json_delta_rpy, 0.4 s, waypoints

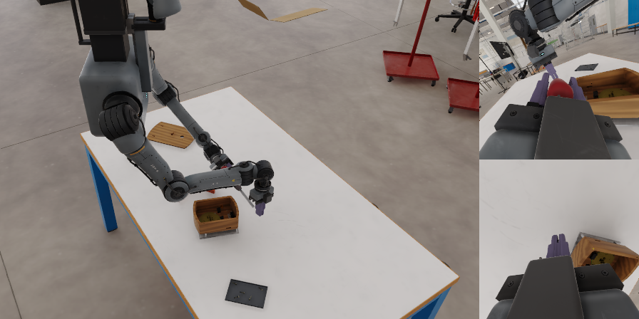R 533 -156 880, -4 -12 -99, -81 -58 10, 2. L 416 7 935, 35 -93 11, -78 -35 -52, 39. Base. Camera 326 -1477 2277, 7 76 -64, 100 -7 3

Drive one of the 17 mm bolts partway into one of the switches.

{"right": {"position": {"x": 0.2, "y": 0.0, "z": 0.1}, "grip": 0.00}, "left": {"position": {"x": 4.9, "y": -9.0, "z": 1.2}, "rotation": {"roll": -0.2, "pitch": -0.1, "yaw": 0.0}, "grip": 0.00}}
